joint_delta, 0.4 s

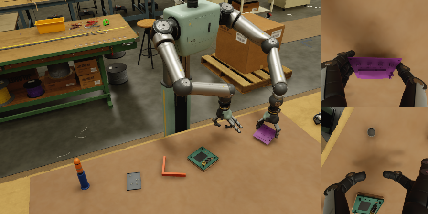R joints 57 16 -95 89 -71 -34 128, 411 -19 77, 4 3 -100, 85 52 5, 35, tips 0 -28 129, 23 102 129, 0 26 130, -23 103 129. L joints 68 21 -107 56 -58 -3 -48, 576 203 49, -1 0 -100, 100 8 -1, 100, tips 0 61 145, 23 -54 147, 0 -57 146, -23 -58 147. Torso joints 894. Base. Camera 1294 -1003 1190, -69 42 -59, 55 84 -5

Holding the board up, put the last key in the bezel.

R484395468453503482484501t500500499i500500500m500500500r500500500 L500500500499500500500485t500490501i500501500m500505500r500511501 B500500500
